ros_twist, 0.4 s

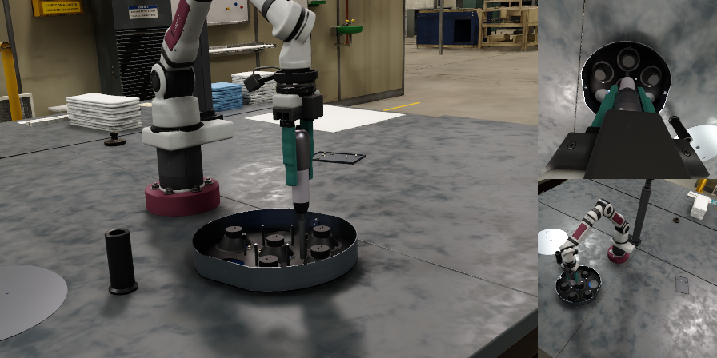R 453 -58 163, 0 0 -100, 20 -98 0, 35. Camera 1169 -741 435, -73 63 -27, 66 75 -5

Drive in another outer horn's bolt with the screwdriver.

twist: {linear: {x: -0.001, y: -0.008, z: 0.000}, angular: {x: 0.00, y: 0.00, z: 0.00}}
gripper: {position: 0.000}
